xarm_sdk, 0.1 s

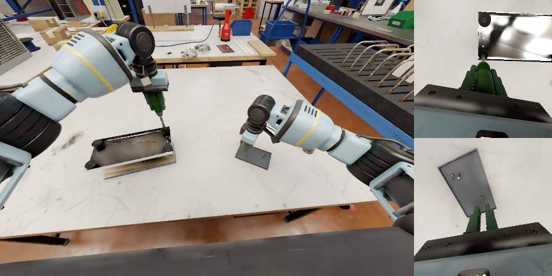R 537 -206 60, 0 0 -100, -78 62 0, 12. L 631 145 228, 0 0 -100, 0 100 0, 31. Base. Camera 193 -6 541, 65 -5 -76, -8 -100 0
right.set_servo_cartesian([536.5, -205.8, 59.9, -179.9, 0.1, -128.4])
right.set_gripper_position(93)
left.set_servo_cartesian([630.9, 144.8, 227.8, 179.9, 0.2, -179.8])
left.set_gripper_position(236)
base.move(0.0, 0.0, 0.0)

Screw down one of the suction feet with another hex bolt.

right.set_servo_cartesian([537.2, -206.0, 59.7, -179.9, 0.1, -128.4])
left.set_servo_cartesian([631.0, 144.9, 221.8, 180.3, 0.0, -179.8])
left.set_gripper_position(7)
base.move(-0.1, -0.1, 0.0)
